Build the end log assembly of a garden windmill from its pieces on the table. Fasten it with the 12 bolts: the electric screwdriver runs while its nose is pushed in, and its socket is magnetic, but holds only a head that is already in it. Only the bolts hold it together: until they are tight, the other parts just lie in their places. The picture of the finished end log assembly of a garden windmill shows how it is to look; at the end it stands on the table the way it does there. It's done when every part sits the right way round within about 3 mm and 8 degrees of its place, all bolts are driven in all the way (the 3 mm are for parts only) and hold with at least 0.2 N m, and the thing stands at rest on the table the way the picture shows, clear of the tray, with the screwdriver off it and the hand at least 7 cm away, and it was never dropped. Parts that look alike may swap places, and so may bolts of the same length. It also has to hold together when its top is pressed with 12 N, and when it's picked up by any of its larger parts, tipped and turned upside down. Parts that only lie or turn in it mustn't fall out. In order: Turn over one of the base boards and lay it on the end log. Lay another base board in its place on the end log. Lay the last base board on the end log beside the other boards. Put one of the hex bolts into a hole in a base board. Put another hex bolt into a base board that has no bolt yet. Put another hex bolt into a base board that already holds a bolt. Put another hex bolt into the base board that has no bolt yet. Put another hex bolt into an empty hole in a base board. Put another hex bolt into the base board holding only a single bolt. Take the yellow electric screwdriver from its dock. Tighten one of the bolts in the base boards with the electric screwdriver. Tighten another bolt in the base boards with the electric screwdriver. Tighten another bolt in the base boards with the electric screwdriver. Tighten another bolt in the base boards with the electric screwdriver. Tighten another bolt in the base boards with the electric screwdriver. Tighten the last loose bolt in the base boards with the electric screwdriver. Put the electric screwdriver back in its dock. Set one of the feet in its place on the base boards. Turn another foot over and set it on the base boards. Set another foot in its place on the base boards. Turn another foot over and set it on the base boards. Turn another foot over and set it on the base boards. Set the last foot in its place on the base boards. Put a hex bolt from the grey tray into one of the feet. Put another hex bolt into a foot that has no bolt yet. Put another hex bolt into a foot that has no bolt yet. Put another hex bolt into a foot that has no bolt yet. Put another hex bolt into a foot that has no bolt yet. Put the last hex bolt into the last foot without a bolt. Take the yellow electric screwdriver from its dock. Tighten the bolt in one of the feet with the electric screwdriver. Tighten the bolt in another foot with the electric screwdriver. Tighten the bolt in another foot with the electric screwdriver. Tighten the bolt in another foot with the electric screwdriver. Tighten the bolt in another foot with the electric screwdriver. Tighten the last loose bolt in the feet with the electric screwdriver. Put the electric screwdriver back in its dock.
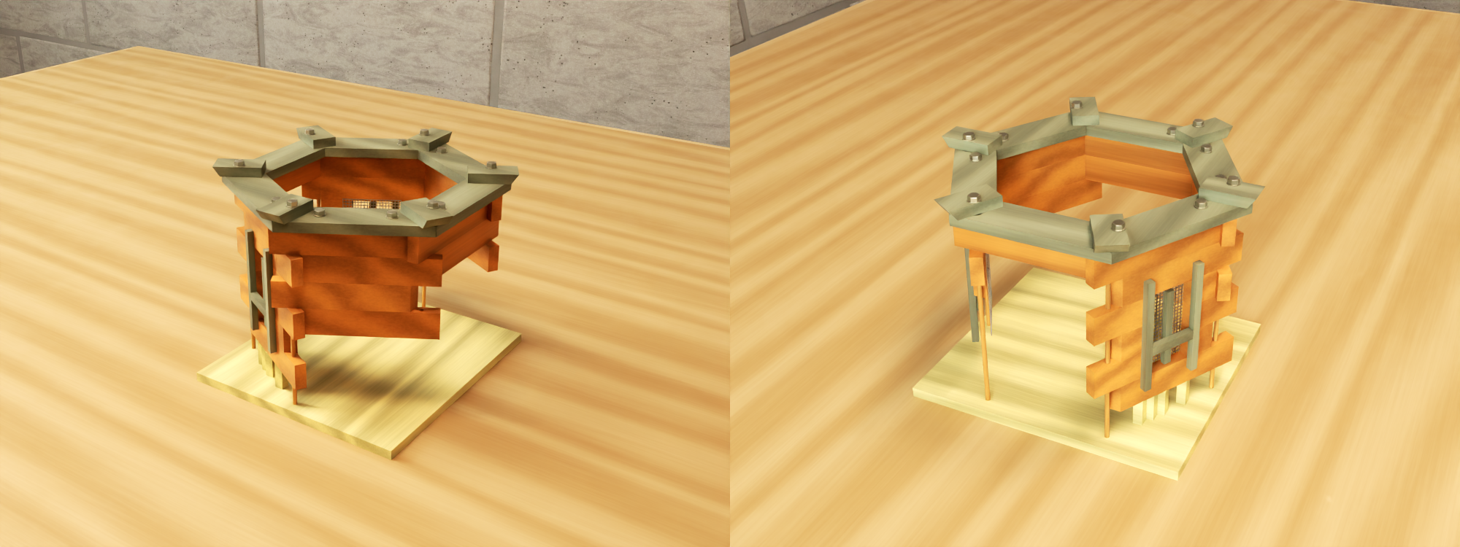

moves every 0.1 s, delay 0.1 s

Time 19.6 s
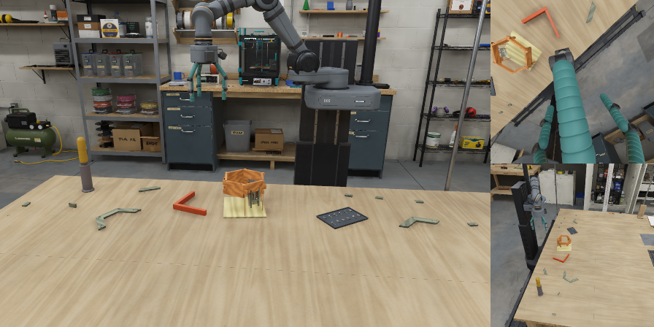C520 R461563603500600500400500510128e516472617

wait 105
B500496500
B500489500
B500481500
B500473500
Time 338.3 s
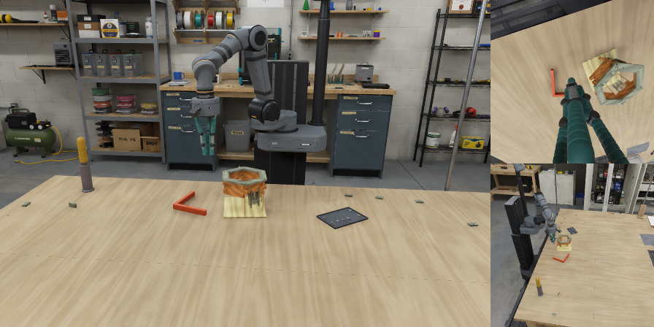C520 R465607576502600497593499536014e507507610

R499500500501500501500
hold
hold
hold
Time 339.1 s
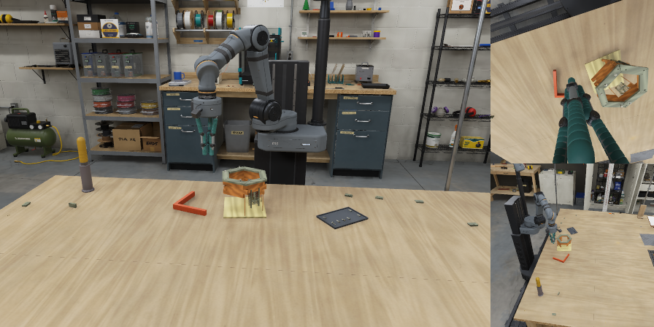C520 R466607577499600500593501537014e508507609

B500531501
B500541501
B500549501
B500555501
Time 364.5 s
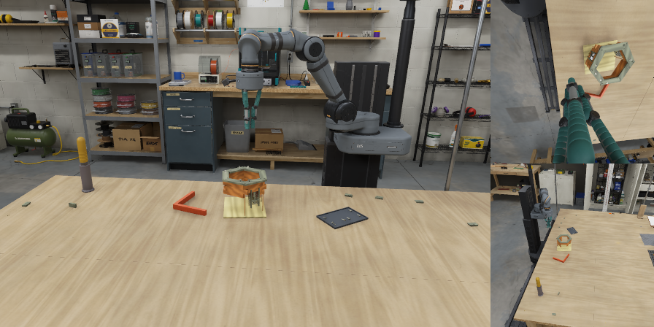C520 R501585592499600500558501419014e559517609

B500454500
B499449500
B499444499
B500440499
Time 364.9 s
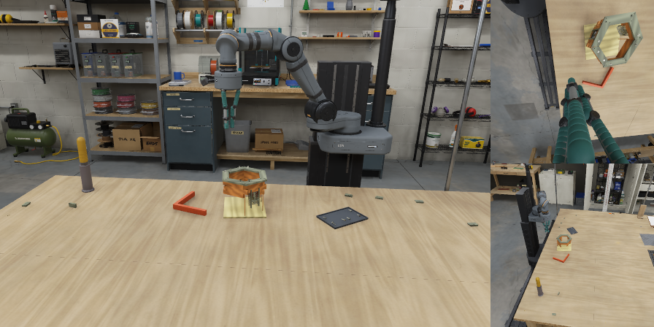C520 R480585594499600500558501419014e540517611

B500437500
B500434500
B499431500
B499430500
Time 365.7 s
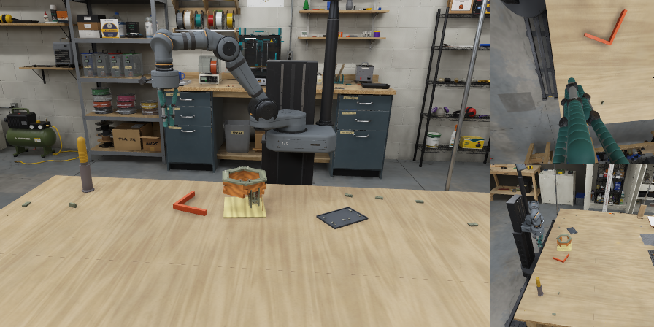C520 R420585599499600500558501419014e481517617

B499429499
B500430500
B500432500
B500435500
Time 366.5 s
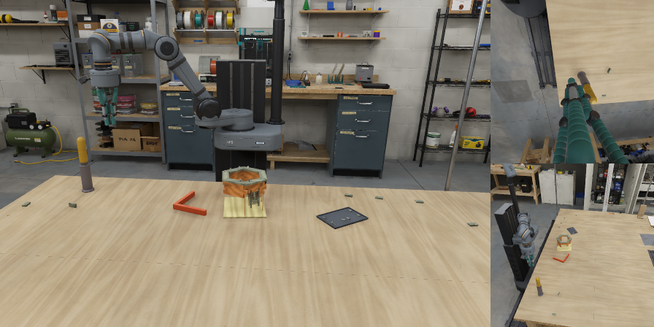C520 R363585605499600500558500419014e422517623

B500456500
B500461500
B500467500
B500473500
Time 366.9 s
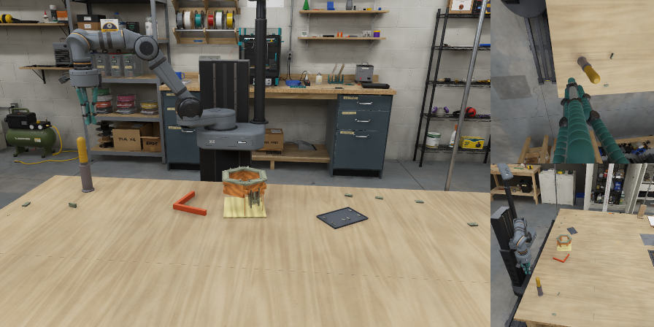C520 R345585607499600500558500419014e403517624

B500480500
B500486500
B500492499
hold
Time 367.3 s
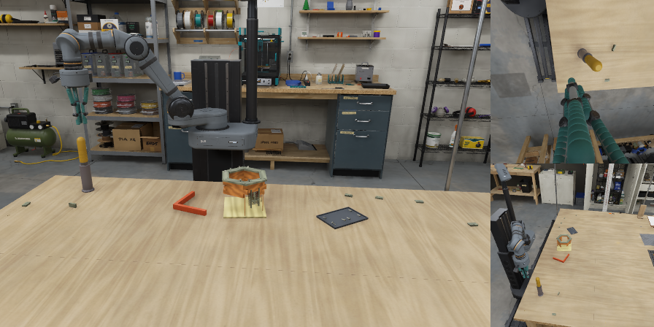C520 R336585608500600500558500419014e393517625

hold
hold
hold
hold
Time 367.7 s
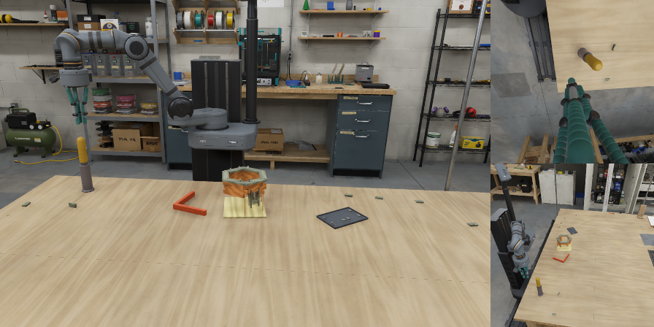C520 R336585608499600500558501419014e393517625

hold
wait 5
R500499500500500500540
R501494498500498500540
R501487495500495500540
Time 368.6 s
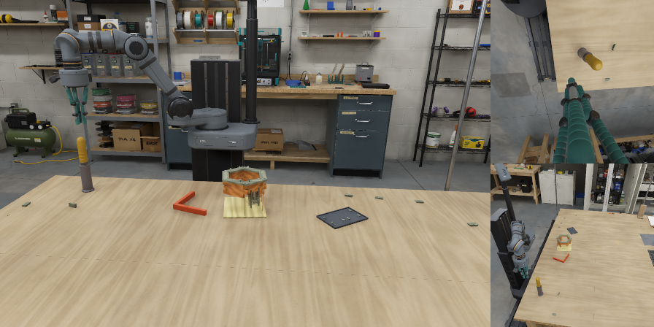C520 R336585608499600500558501418014e393517625

R505490486500484500540
R508500477500471500532
R510507471500464500500
R510510471500462500500
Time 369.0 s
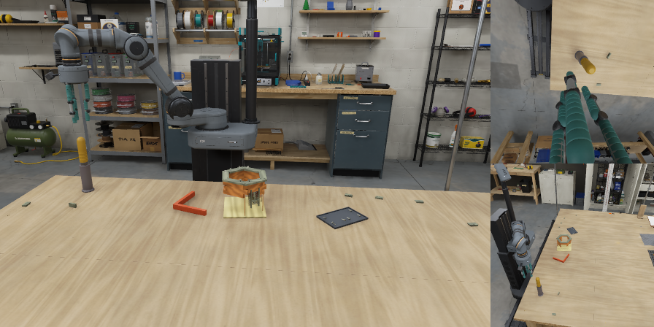C520 R338582602499600500576501435046e393517623

R509510476500466500500
R508508481500472500500
R506507486500481500500
R504508491499489500500
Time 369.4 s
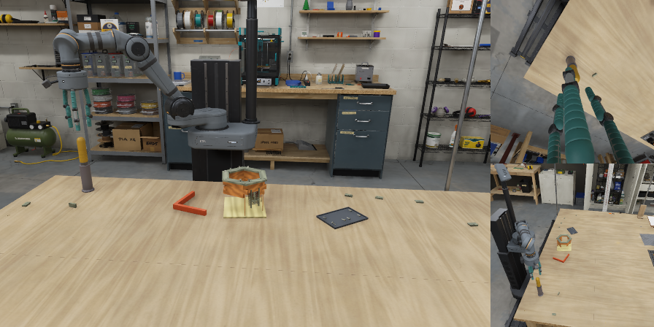C520 R342586591499600500598501480060e394517618

R502506495
R500501499500499500500
R500499500500500500500
R500500500
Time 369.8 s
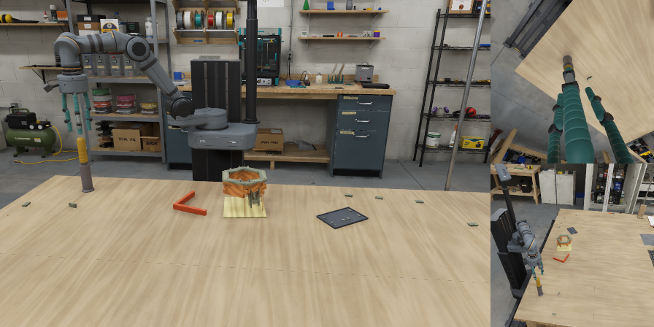C520 R343588589499600500600501491060e395518617

hold
hold
hold
R499505501
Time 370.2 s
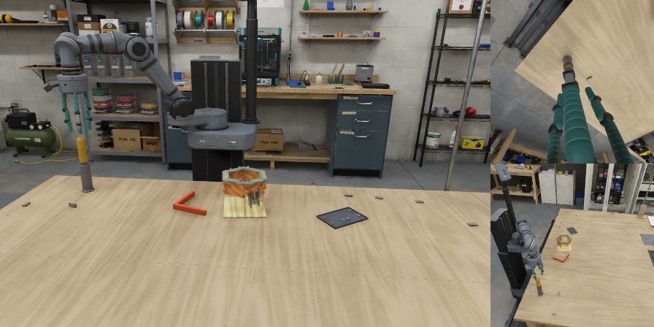C520 R343588589499600500600501490060e395517617

R498513502
R499521503
R500528503
R500532502
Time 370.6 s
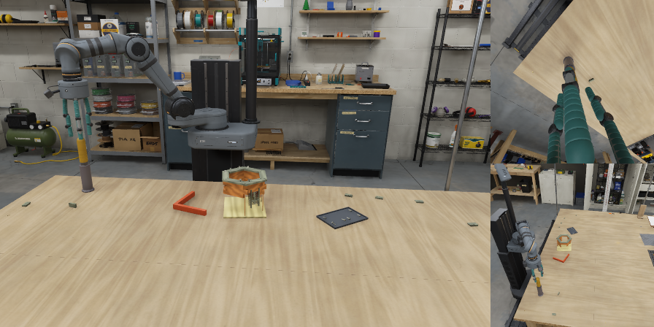C520 R342595590499600500600500490060e395518617

R500533500
R500530500
R501525499
R500518500
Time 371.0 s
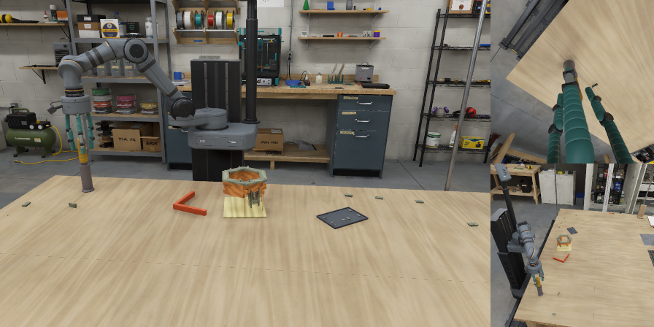C520 R342609590500600500600500490060e393519616

R500513500500500500488
R500509500
R500506500500500500484
R500503500
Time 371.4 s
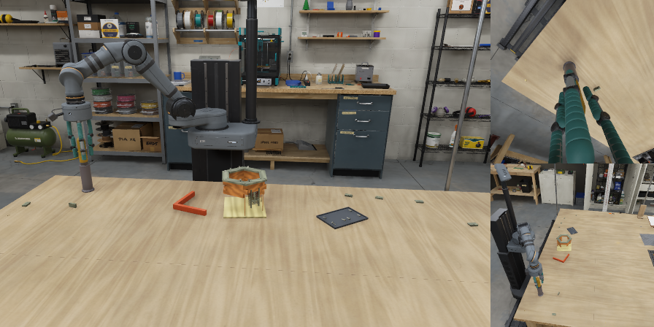C520 R342615590500600500600500490045e392520615

R499502500
hold
hold
R500500500500500501478
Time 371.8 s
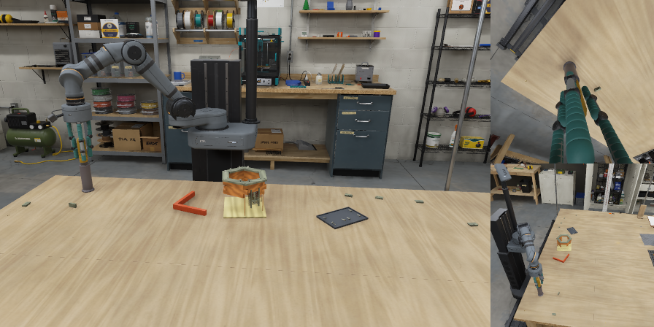C520 R342615590500600500600500490042e392521615

hold
R501500500500500500500
hold
hold
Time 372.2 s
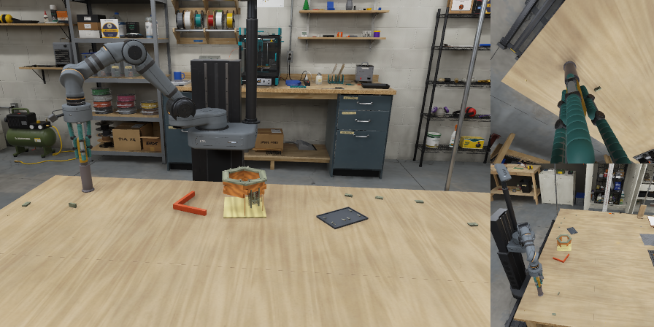C520 R342615590499600500600501490032e392520615

hold
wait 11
R500496500
R500486501
R500474501
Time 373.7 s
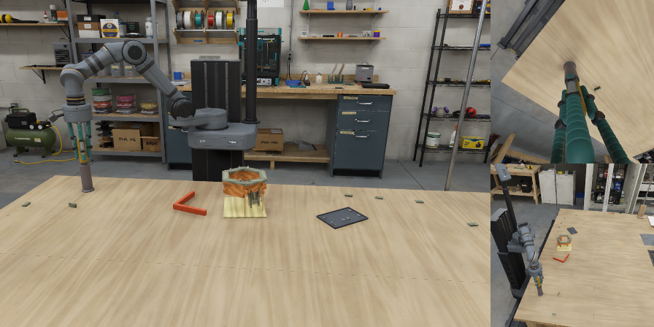C520 R342615590499600500600501490031e392520615

R501461500
R502454499e505493508
R501449499
R500448500
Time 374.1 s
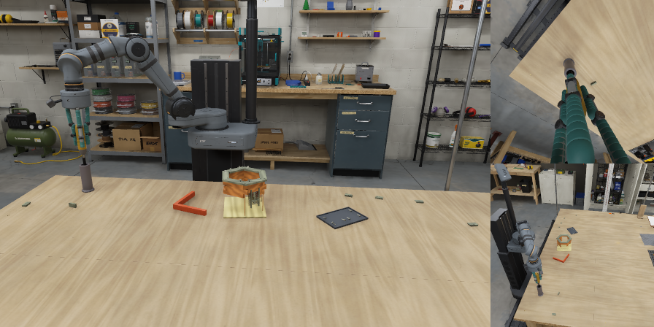C520 R343600590499600500600501490031e395517617

R500449499
R503457494
R512473484
R521486474
